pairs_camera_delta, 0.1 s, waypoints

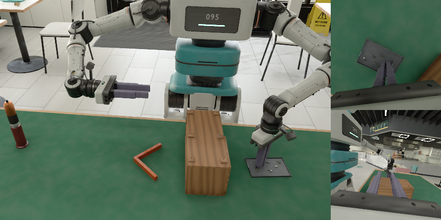R -69 -66 1050, 100 6 -7, -10 57 -82, 34. L 356 200 1114, -1 82 57, -79 34 -51, 6. Base. Camera 813, 1 -82 -57

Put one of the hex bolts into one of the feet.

R: position x=+1 y=+0 z=+0 rotation rx=+0.2 ry=+0.2 rz=+0.5 | L: position x=-5 y=-22 z=-22 rotation rx=-4.0 ry=+4.4 rz=+5.3 grip=-6 | base forward=+0 left=+0 turn_left=+0.0
